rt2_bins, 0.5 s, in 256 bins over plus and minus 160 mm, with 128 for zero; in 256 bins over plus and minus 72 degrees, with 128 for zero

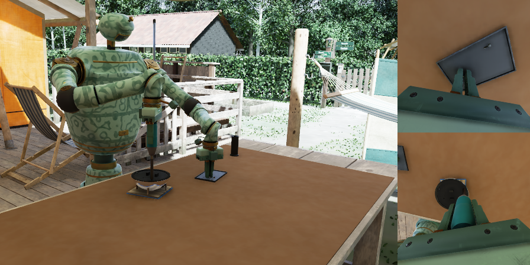R 532 -192 222, 0 0 -100, 51 -86 0, 37. L 559 132 15, 0 0 -100, 46 89 0, 7. Base. Camera 1463 -1126 522, -60 78 -20, 79 61 3

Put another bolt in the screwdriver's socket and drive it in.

0 128 128 126 128 128 128 191 120 127 127 128 128 128 206 128 128 128
